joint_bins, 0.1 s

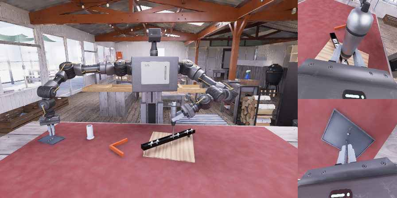R joints 48 91 -81 79 -57 6 -117, 276 -725 38, 0 0 -100, 29 -96 0, 6. L joints 51 40 -56 109 -55 12 -127, 460 60 182, -8 -88 -47, -100 9 0, 35. Torso joints 735. Base. Camera 1359 -188 527, -96 11 -24, 11 99 0

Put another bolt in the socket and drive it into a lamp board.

128 127 128 127 128 128 130 19 128 128 128 128 128 128 128 1 128 128 128 128
